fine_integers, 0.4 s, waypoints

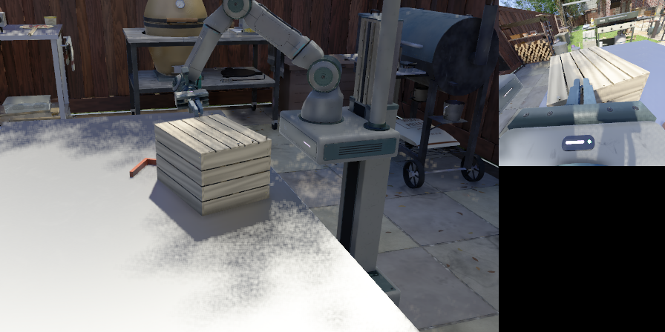R 506 -14 211, -2 99 -16, 100 0 -7, 6. Base. Camera 855 1555 662, -30 -88 -37, -95 31 2
50627,-1430,21138,-13497,-12757,-10698,605,0,0,0

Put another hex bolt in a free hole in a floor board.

50724,-1905,21033,-13529,-12775,-10694,4,5,0,-5
